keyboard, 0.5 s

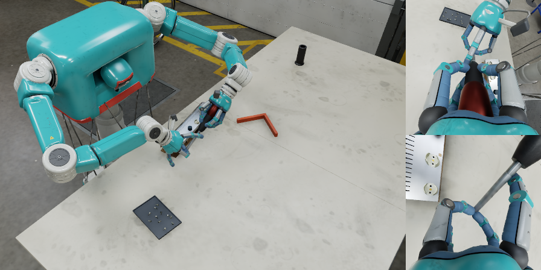R -56 1012 952, 54 79 29, 46 0 -89, 0, tips 0 -6 110, 75 0 122, 0 7 110, -76 0 122. L 13 931 1013, -58 63 -51, -74 -67 1, 22, tips 0 18 120, 18 0 120, 0 -17 119, -18 0 120. Base. Camera 1091, 0 70 71, 100 0 0

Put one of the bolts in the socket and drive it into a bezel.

R> z8 thumb 0 -4 0 index 2 0 -1 middle 0 3 0 ring -3 0 -1 L> r1 x15 middle 0 1 -1
